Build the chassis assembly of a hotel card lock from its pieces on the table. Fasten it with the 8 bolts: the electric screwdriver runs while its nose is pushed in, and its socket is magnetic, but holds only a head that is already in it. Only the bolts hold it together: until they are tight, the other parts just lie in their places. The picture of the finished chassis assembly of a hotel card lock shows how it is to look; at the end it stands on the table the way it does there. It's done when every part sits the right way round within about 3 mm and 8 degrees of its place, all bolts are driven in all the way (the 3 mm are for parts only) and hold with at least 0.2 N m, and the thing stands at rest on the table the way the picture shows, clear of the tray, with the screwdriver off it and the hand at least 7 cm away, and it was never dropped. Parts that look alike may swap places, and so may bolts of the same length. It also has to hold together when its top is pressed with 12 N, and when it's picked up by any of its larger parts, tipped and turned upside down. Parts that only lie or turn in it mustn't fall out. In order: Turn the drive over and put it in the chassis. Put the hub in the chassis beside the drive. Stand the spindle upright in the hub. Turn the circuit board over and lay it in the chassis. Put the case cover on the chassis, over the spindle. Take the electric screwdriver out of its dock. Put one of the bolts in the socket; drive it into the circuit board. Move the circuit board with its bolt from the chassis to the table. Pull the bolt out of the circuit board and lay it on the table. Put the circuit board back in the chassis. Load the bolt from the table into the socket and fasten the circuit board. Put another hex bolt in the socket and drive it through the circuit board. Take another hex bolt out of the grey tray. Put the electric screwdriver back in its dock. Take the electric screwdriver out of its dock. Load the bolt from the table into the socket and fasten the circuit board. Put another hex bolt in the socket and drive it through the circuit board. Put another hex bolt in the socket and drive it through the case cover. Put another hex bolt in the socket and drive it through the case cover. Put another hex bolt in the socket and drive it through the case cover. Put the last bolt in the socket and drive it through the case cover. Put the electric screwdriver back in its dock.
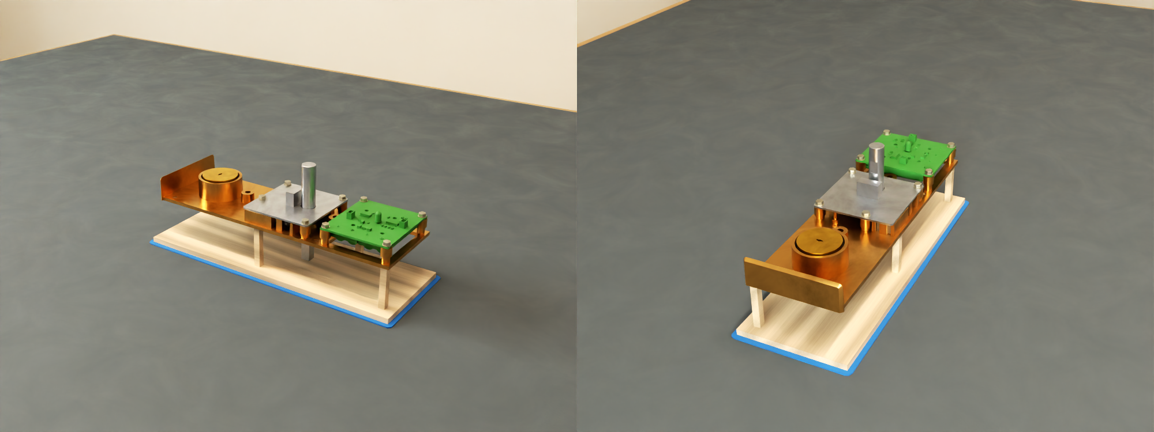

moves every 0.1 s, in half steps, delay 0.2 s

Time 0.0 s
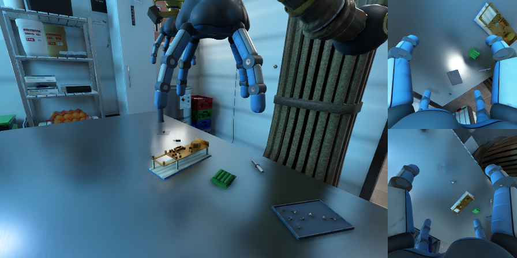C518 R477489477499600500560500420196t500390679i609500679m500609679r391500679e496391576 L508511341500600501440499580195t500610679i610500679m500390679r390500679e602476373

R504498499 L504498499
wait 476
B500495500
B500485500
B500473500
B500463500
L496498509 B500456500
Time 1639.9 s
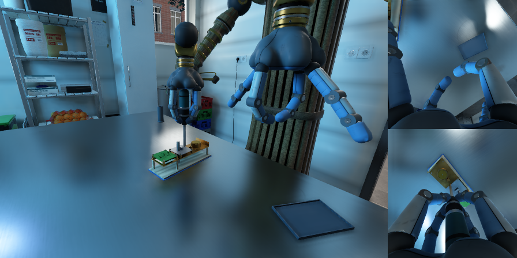C518 R491542411498600493437494423023t500481677i520503677m498523678r478500677e492501518 L543525344501600500588499548015t500517663i646500657m499483663r354500657e647469340

Rt505524485
Rt505524485
Rt505524485
R501508504t505524485
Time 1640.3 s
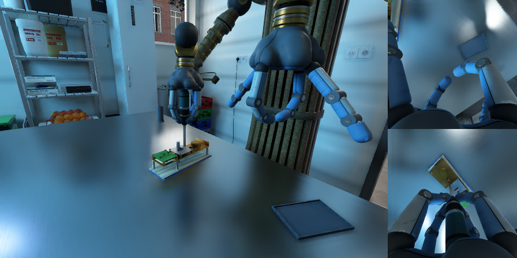C518 R491542411498600493437494423023t500481677i520503677m498523678r478500677e491501517 L543525344501600500588499548015t500517663i646500657m499483663r354500657e647469340

Rt505524485
Rt505524484
Rt505524485
Rt505524485
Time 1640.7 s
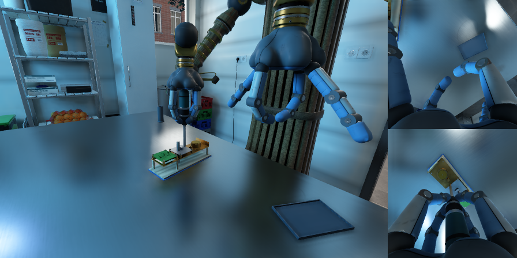C518 R491542411498600493437493423023t500481677i520503677m498523678r478500677e492501518 L543525344501600500588499548015t500517663i646500657m499483663r354500657e647469340

R500508502t505524485
Rt505524484
Rt505524484
Rt505524485
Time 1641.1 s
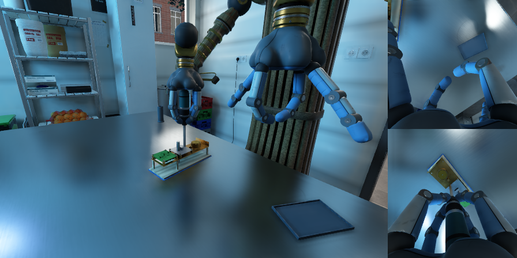C518 R491543411498600493437494423023t500481677i520503677m498523678r478500677e492501517 L543525344501600500588499548015t500517663i646500657m499483663r354500657e647469340

Rt505524485r536501473
R501508504t505524485
Rt505524484
Rt505524484
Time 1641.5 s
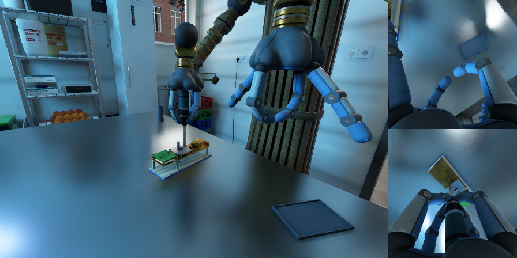C518 R491543411498600493437494423023t500481677i520503677m498523678r478500677e492501518 L543525344501600500588499548015t500517663i646500657m499483663r354500657e647469340

Rt505524485
Rt505524485i464501475
Rt505524485m498459470r536498473
Rt505524484i461500472
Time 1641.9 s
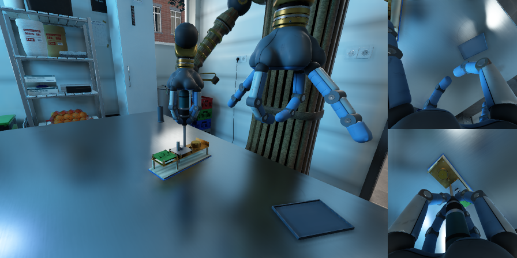C518 R491543412498600493437493422023t500481677i520502678m500523678r479501676e492501518 L543525344501600500588499548015t500517663i646500657m499483663r354500657e647469340

Rt505524484i460500470
Rt505524484e702606436
Rt505524484i461500472
Rt505525484i461500470
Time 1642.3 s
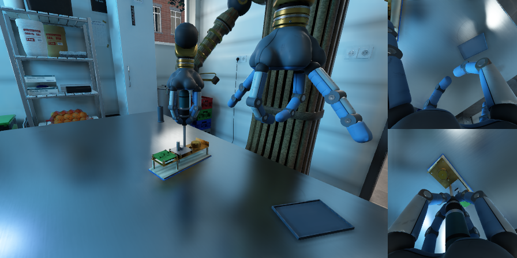C518 R491542411498600492437493422023t500480677i520502678m499523678r478500676e497505515 L543525344501600500588499548015t500517663i646500657m499483663r354500657e647469340

Rt505524485i460500470m501459469
Rt505523486i463499474m501459470
Rt500524484i461495470r536497474
hold
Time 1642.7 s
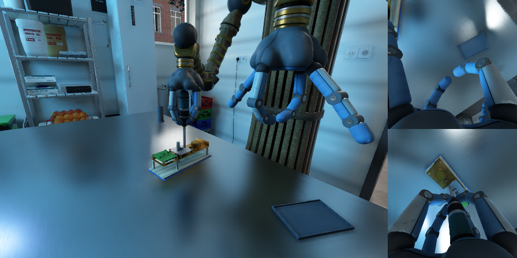C518 R491542410499600490437491423024t500483676i521505678m499526679r479503676e518515510 L544525343501600500588499548015t500517663i646500657m499483663r354500657e647469339

R507508507507500497500
Ri462497471r536499474
Rt500525483m502460471
hold
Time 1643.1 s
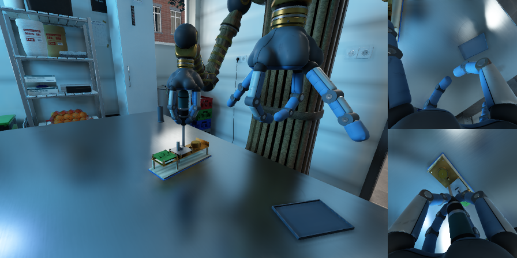C518 R491543412498600492437493423023t500482677i521503678m499524679r479501676e517515510 L543525345501600500588499547015t500517663i646500657m499483663r354500657e647469340

hold
hold
Rt500526482
Rr535500475
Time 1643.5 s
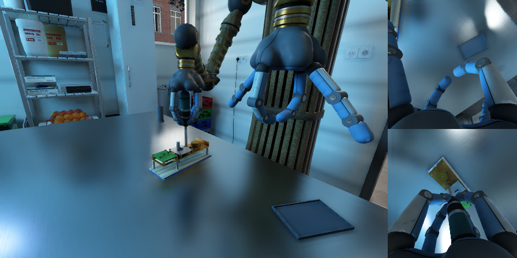C518 R492544411500600494437495423023t500482677i521502678m500524679r480501676e517515510 L543526344501600500588499548015t500517663i646500657m499483663r354500657e647469339

R498494502
hold
hold
Ri461499471m500460472
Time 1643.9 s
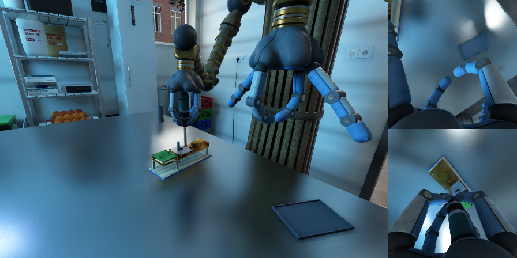C518 R492544412500600494437495423023t500482677i521503678m500525679r479501676e517514510 L543525344501600500588499548015t500517663i646500657m499483663r354500657e647469340

hold
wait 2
Rm501460472
hold
hold
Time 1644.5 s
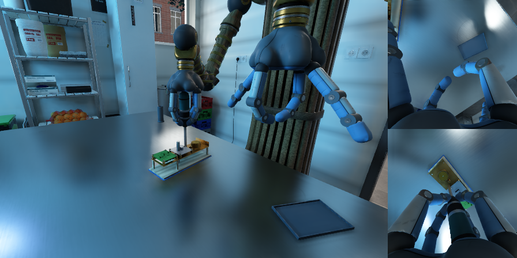C518 R492544412500600494437495423023t500482676i521503678m499525679r479501676e517514510 L543525344501600500588499548015t500517663i646500657m499483663r354500657e647469340

hold
hold
hold
hold
hold
hold
Rm501461472
hold
Rt500526481i461499471
hold
hold
hold
hold
Ri461500471
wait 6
Rm501461473
R498492502
R498488502
R498484500
R498474500e475488499
R498462500e446476506
R495452507r535500475e419462514
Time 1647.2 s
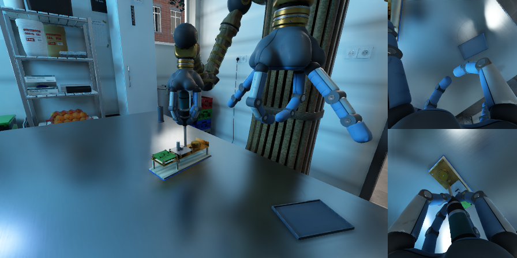C518 R492542411500600494437495423023t500482676i521503678m499525679r479501676e515513509 L543525344501600500588499548015t500517663i646500657m499483663r354500657e647469340

R495446515e408454520
R490444531t500526482e410450530
R483448548e419452542
R477456570e432460560
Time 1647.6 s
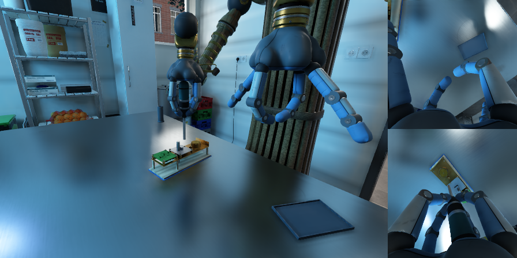C518 R491532413498600493437493423023t500482676i521503678m499525679r480502676e498505514 L543525344501600500588499548015t500517663i646500657m499483663r354500657e647469340

R474464585e446466576
R471468589e445460586
R467472590e439444593
R465478592e436432602
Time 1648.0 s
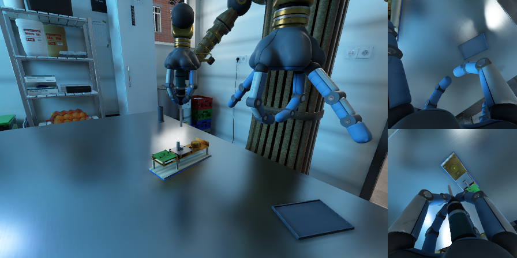C518 R486524428498600492437493423023t500482676i521503678m499525679r480502676e485497531 L543525344501600500588499548015t500517663i646500657m499483663r354500657e647469340

R465482594e440420610
R468486596e447410612
R468492596e455402615
R467496594e465396613
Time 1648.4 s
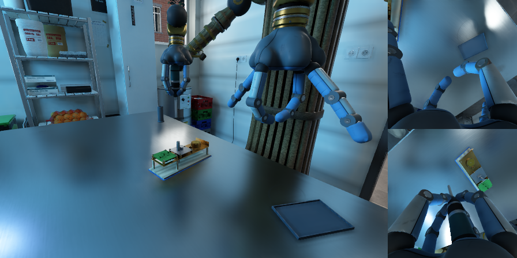C518 R479520447498600493437493423023t500482676i521503678m499525679r480501676e473481555 L543525344501600500588499548015t500517663i646500657m499483663r354500657e647469340

R468496596e490420606
R468496596
R468496596e536476593
R468496596
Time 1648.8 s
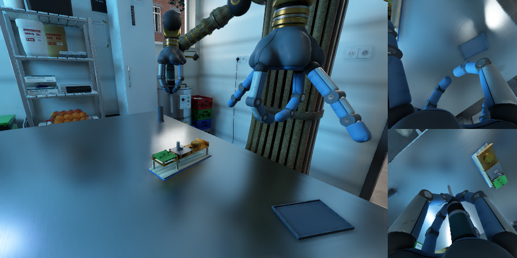C518 R472520468498600493437493423023t500482676i521503678m499525679r480501676e472465580 L543525344501600500588499548015t500517663i646500657m499483663r354500657e647469340

R469498594r535501475
R469498594
R469498592m502461473e547474574
R469498592
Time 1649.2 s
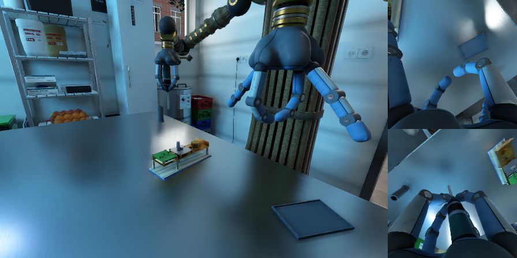C518 R464521489499600493437494423023t500482676i521503678m499525679r480502676e484461599 L543525345501600500588499548015t500517663i646500657m499483663r354500657e647469340

R467498592
R469496592
R469494592
R471496591i461500471e550472549
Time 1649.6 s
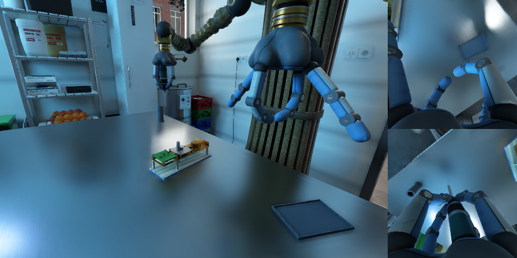C518 R457521509499600493437494423023t500482676i521503678m499525679r480502676e496456614 L543525345501600500588499548015t500517663i646500657m499483663r354500657e647469340

R469496592
R469496592
R469496590
R473498581e534476528
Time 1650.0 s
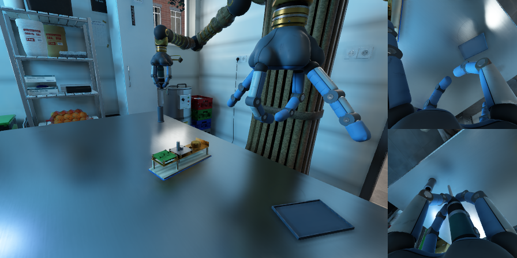C518 R450521529499600493437494423023t500482676i521503678m499525679r480502676e508451624 L543525345501600500588499548015t500517663i646500657m499483663r354500657e647469340

R478498567e516448528
R486498552e499424525
R491496536e493426518
R496494519e493452507
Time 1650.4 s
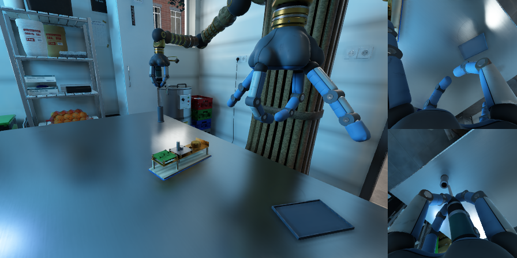C518 R444521546499600493437494423023t500483676i521503678m499525679r480502676e513440631 L543525345501600500588499548015t500517663i646500657m499483663r354500657e647469340

Rm502460472
R504496501
hold
R502494500498500500500
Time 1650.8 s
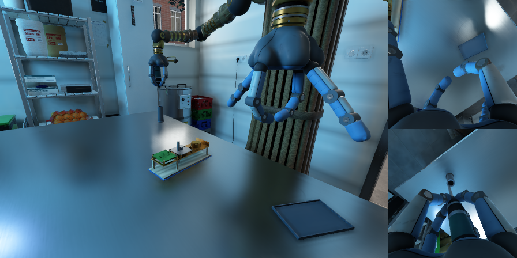C518 R442521550499600493437494423023t500483676i521503678m499525679r480502676e513434632 L543525345501600500588499548015t500517663i646500657m499483663r354500657e647469340

R502494500
hold
R504496499
hold
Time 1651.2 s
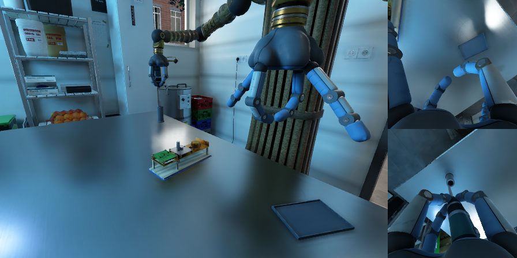C518 R442521550499600492437493423023t500483676i521503678m500525679r480502676e513434632 L543525345501600500588499548015t500517663i646500657m499483663r354500657e647469340

hold
Ri461501470
hold
hold
hold
hold
hold
hold
hold
hold
hold
hold
hold
hold
hold
hold
hold
hold
hold
hold
Rr535501475
hold
hold
hold
hold
hold
hold
hold
hold
hold
hold
hold
hold
hold
hold
hold
hold
hold
hold
hold
Rr535502475
hold
hold
hold
Ri461501470
hold
hold
hold
hold
hold
hold
hold
hold
hold
hold
hold
Ri461502470
hold
hold
hold
hold
hold
hold
hold
hold
hold
hold
hold
hold
hold
hold
hold
hold
hold
hold
Rm502459471
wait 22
Rr535502475
hold
hold
Rm503459471
hold
hold
hold
hold
hold
hold
hold
hold
hold
hold
hold
hold
Rm502459471
hold
hold
hold
hold
Ri461502470
hold
hold
hold
hold
hold
hold
hold
hold
hold
hold
Rt500525483
hold
hold
hold
hold
hold
hold
hold
hold
hold
hold
hold
hold
hold
hold
hold
hold
hold
hold
Ri461503470
hold
Rm503459472r535503476
hold
Rm502459471
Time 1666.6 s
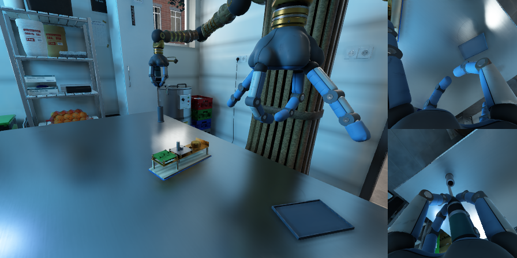C518 R442521550499600492437493423023t500483676i521504678m500525679r480502676e513434632 L543525345501600500588499548015t500517663i646500657m499483663r354500657e647469340

Rm502458470r535502475
hold
hold
Rm502458471
hold
hold
Rt500524483m502458470
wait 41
Rr535503475
hold
hold
Rm502458471
hold
R504498499e492490500
R504502501498500500500m502458470e492480502
R504508501494500499500e494474503
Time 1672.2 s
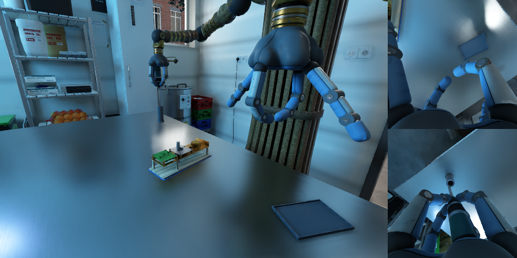C518 R442522550499600492437493423023t500483676i521504678m500525679r480502676e513434632 L543525345501600500588499548015t500517663i646500657m499483663r354500657e647469340

R506514501492500500500e496468503
R507526503492500500500m502458471e498478502
R507538503492500502500e500500500
R506548501494500501500e491502496
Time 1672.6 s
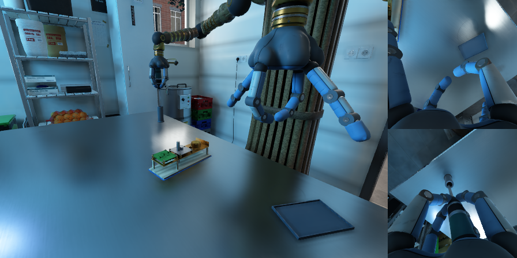C518 R443526550500599488437490423023t500483676i521504678m500525679r480502676e512428633 L543525345501600500588499548015t500517663i646500657m499483663r354500657e647468340

R504552499m502458470e473482489 L502498500
R502556500e460470483
R502556502e468492484
R502552502
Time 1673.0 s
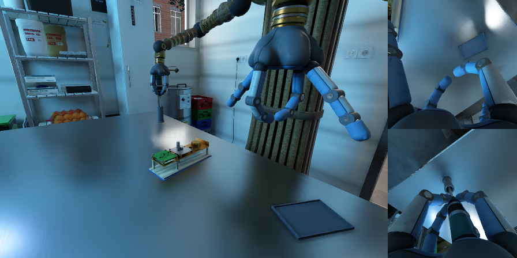C518 R443539550500599485437488423023t500483676i521504678m500525679r480502676e508425631 L543525345501600500588499548015t500517663i646500657m499483663r354500657e647469340

R504544499
R504534501
R504522499e493514493
R504510499
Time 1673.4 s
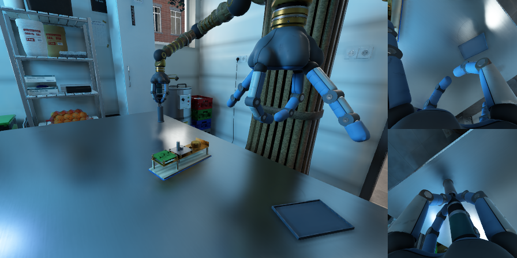C518 R443550550500599485437488423023t500483676i521504678m500525679r480502676e506431629 L543525345501600500588499548015t500517663i646500657m499483663r354500657e647469340

hold
R502496502i461503470
hold
hold
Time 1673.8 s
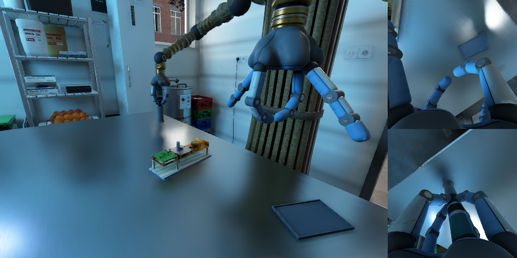C518 R443552550499599485437488423023t500483676i521504678m500525679r480502676e506432629 L543525345501600500588499548015t500517663i646500657m499483663r354500657e647469340

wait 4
R502496500
R502500500
R504504499
R504504499
R502504500
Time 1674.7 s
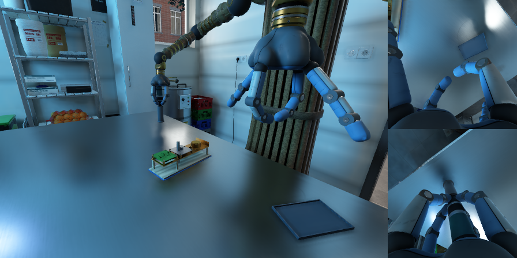C518 R443552550499599485437488423023t500483676i521504678m500525679r480502676e505432629 L543525345501600500588499548015t500517663i646500657m499483663r354500657e647469340

R502504500
R502504500
R502496500
hold
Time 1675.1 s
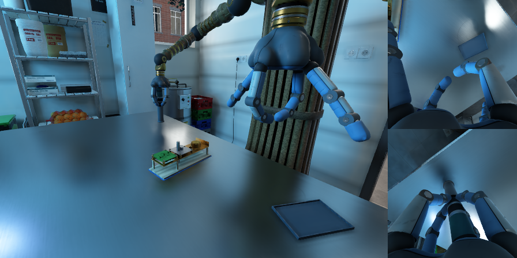C518 R443554550499599485437488423023t500483676i521504678m500525679r480503676e505433628 L543525345501600500588499548015t500517663i646500657m499483663r354500657e647469340

R502496500
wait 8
R504498499t500514492i476502486m501475486r520502488
Rt500501499i497500499m500497499r502500499
Rt500499500i501500500m500501500r499500500
Rt500499500m500501500r499500500
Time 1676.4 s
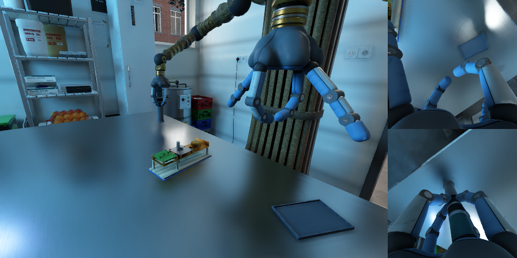C518 R443554550499599485437488423023t500483676i521504679m500526679r479502676e505433628 L543525345501600500588499548015t500517663i646500657m499483663r354500657e647469340

Rt500499499i501500499m500501499r499500500
hold
Rr499500500
Rm500499499
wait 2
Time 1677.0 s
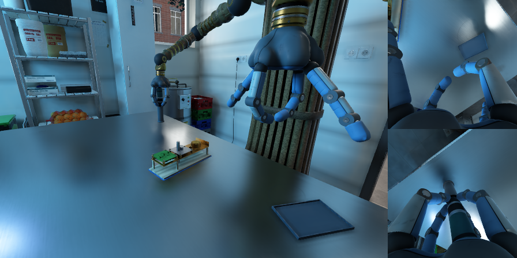C518 R443554550499599485437488423030t500480676i524504679m499529679r477503676e505433628 L543525345501600500588499548015t500517663i646500657m499483663r354500657e647469340

Rt500493501i507500499m501503499r493499501
Rt500485502i514498499m501510499r483498502
Rt500480502i518497500m501517498r475498501
Rt500480502i519497501m500518500r478499502
Rt500481501i518498501m500518501r481499501
Rt500481501i518499501m500516501r484499501
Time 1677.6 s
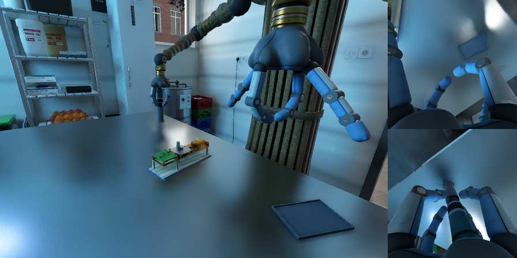C518 R443554550499599485437488423059t500462678i539502678m500541678r458501678e505433628 L543525345501600500588499548015t500517663i646500657m499483663r354500657e647469340

Rr490500500
Rr496500500
hold
hold
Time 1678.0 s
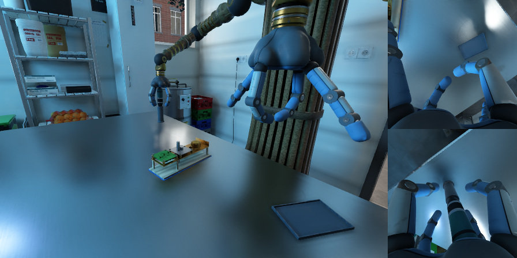C518 R443554550499599485437488423098t500441679i558500679m500559679r440500679e505433628 L543525345501600500588499548015t500517663i646500657m499483663r354500657e647469340

R502492500
R502484500502500500500
R502470500504500499500
R504452499506500501500
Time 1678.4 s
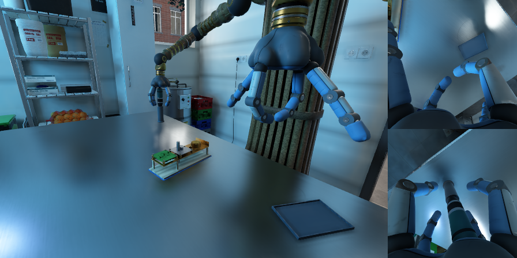C518 R443553550499599486437488423100t500440679i559500679m500560679r440500679e505432628 L543525345501600500588499548015t500517663i646500657m499483663r354500657e647469340

R504438499506500501500
R502426500508500498500
R500418498510500498500e478436494
R501416496510500500500
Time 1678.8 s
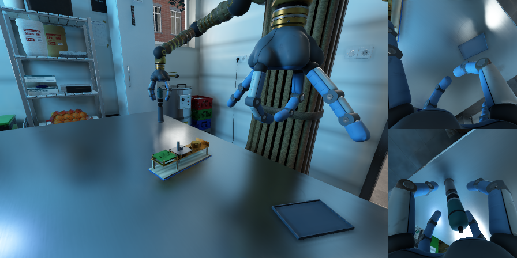C518 R443540550499600491437492423100t500440679i559500679m500560679r440500679e504423629 L543525345501600500588499548015t500517663i646500657m499483663r354500657e647469340

R502422498510500500500
R502432498508500498500
R502444498506500499500e484454489
R504462499506500499500 Le498502498
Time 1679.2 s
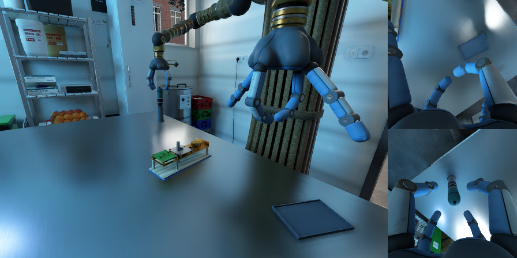C518 R443523550499600498437498423100t500440679i559500679m500560679r440500679e502410628 L543525345501600500588499548015t500517663i646500657m499483663r354500657e647469340

R502478502
hold
R502494500
hold
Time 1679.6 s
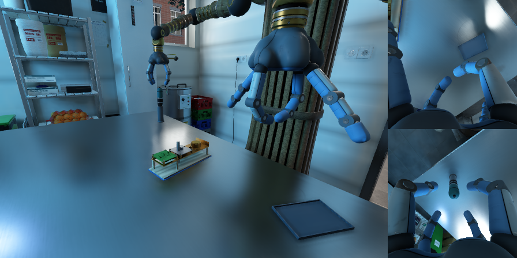C518 R443517550500600501437500423100t500440679i559500679m500560679r440500679e501406627 L543525344501600500588499548015t500517663i646500657m499483663r354500657e647469340

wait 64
Lt500504504i498500502m501495504r503500503
Lt500526515i489500509m501473515r512500509
Lt500554519i476500516m500447519r524500516
Lt500574512i469500518m500427513r531500518
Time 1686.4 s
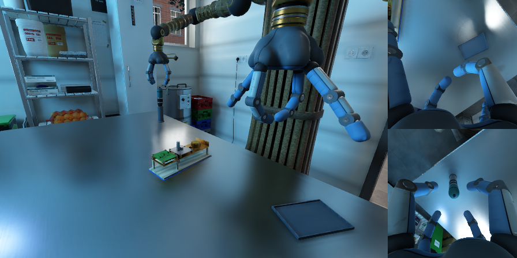C518 R443518550500600500437500423100t500440679i559500679m500560679r440500679e501406627 L543525345501600500588499548021t500520666i645500658m500480666r355500658e647469340

Lt500562500i475500512m500434501r525500512
Lt500538495m500458495
Li494500502r506500502
hold
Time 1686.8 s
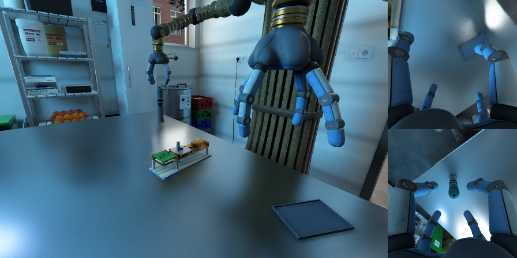C518 R443518550500600500437500423100t500440679i559500679m500560679r440500679e501406627 L543525345501600500588499548179t500600681i613500677m500402682r387500677e647469340

hold
Lm500499500
hold
hold
